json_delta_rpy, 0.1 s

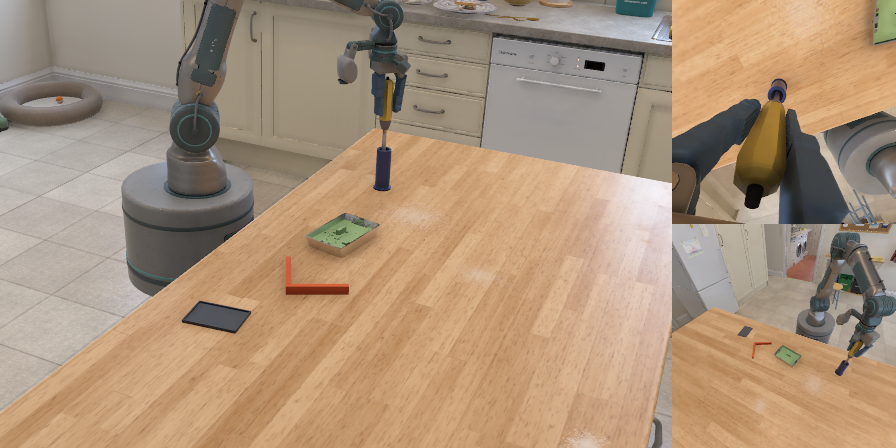R 428 260 219, 0 0 -100, -64 -77 0, 30. Base. Camera 1198 -1686 914, -37 82 -44, 90 43 3

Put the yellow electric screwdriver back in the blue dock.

{"arm": {"position": {"x": 0.6, "y": -0.9, "z": -11.7}, "grip": 0.23}}
